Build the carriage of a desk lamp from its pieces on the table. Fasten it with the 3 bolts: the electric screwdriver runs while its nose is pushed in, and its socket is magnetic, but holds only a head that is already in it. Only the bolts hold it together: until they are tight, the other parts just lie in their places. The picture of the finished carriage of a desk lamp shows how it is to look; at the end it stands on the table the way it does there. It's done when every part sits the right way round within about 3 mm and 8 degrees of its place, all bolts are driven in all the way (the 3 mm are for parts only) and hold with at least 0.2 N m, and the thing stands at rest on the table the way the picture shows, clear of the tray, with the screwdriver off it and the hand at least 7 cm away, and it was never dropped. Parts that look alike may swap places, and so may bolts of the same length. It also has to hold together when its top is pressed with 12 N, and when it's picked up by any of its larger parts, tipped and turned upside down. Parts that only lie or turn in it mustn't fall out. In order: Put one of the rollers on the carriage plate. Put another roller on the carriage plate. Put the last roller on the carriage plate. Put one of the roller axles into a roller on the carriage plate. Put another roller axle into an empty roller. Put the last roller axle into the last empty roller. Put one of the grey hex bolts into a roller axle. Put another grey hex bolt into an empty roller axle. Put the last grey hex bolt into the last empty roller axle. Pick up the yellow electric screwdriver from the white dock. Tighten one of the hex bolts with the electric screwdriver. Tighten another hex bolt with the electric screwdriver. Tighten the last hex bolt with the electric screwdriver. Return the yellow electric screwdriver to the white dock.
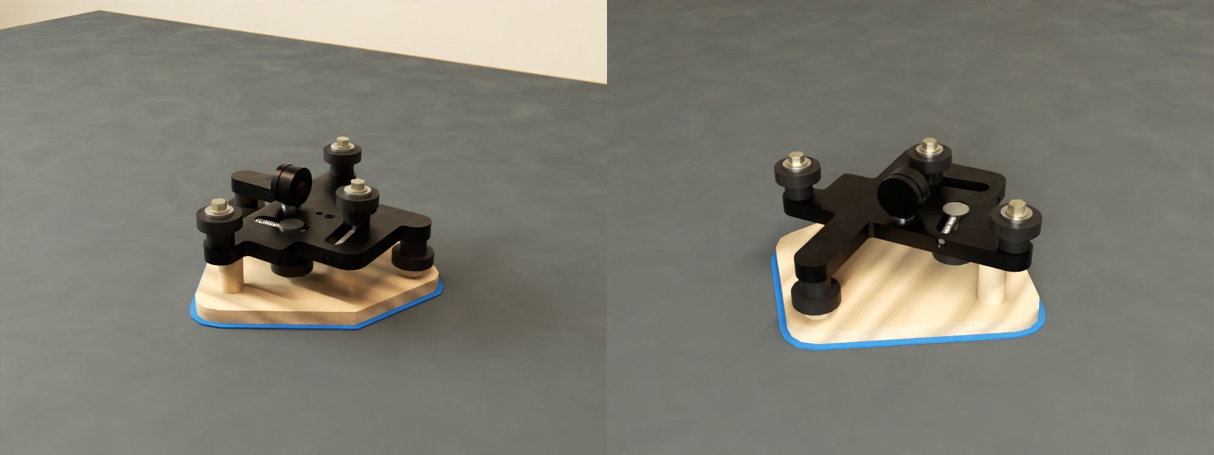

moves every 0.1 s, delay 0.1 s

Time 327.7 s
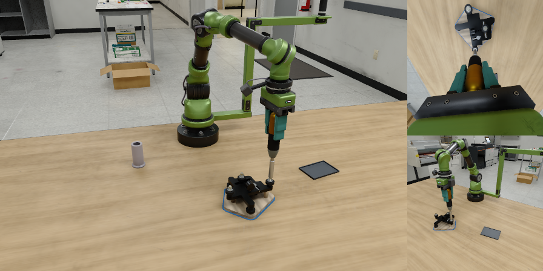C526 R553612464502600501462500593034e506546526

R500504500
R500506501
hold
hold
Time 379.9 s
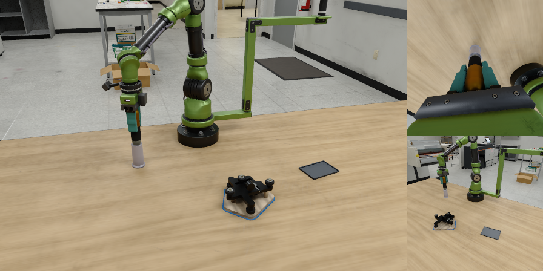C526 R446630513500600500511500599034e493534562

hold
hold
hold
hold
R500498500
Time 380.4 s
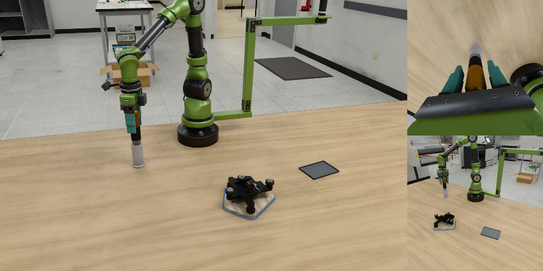C526 R445630513500600500511500599056e493534562

R500493500
R500485500
R500477499
R500470499
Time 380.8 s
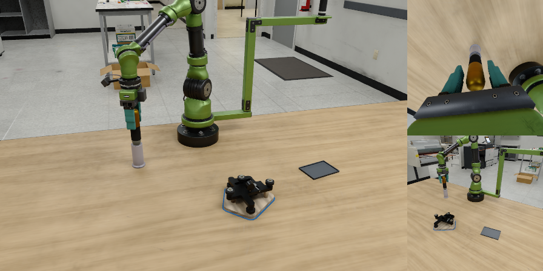C526 R445625513500600500511500599056e494534563

R500466500
R500467501
R501473501
R501480500
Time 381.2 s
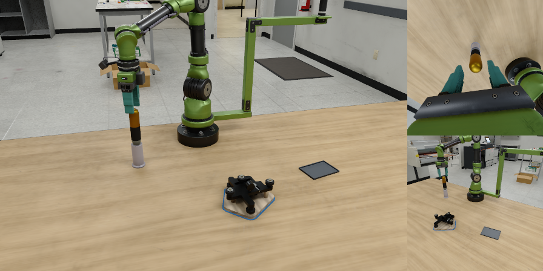C526 R445611513500600499511501599056e497534568

R500487499
R500493500
R500498500
hold
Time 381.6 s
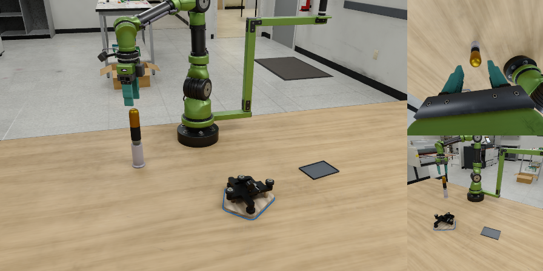C526 R446606513500600500511500599056e498534570

hold
hold
hold
hold
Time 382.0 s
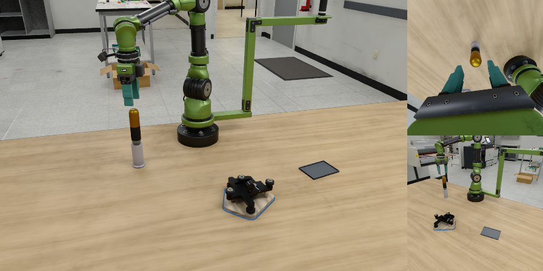C526 R446606513500600500511500599056e498534570

hold
hold
hold
hold
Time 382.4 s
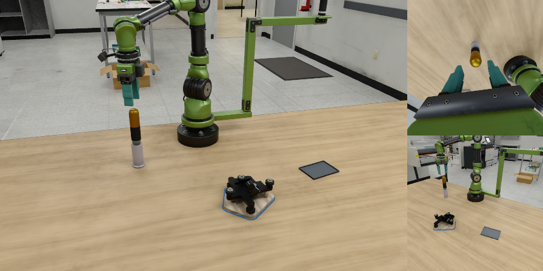C526 R446606513500600500511500599056e498534570

done
